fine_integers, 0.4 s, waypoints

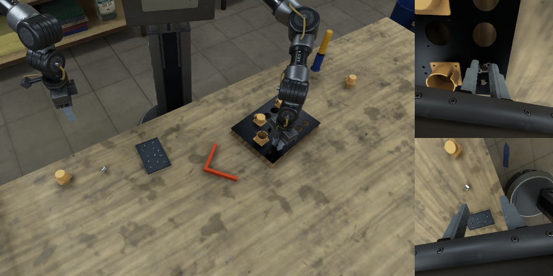R 511 -380 268, 0 0 -100, -98 -17 0, 53. L 615 340 52, 1 -1 -100, 94 34 1, 20. Base. Camera 1264 -92 1047, -58 13 -80, 19 98 3
51100,-38010,26814,24046,-20178,3,5297,61531,34012,5194,17993,25566,-64,1978,0,0,0

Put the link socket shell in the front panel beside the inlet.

51136,-37993,26790,24163,-20046,56,5297,61547,33988,4977,18036,25644,142,48,-2,0,-3
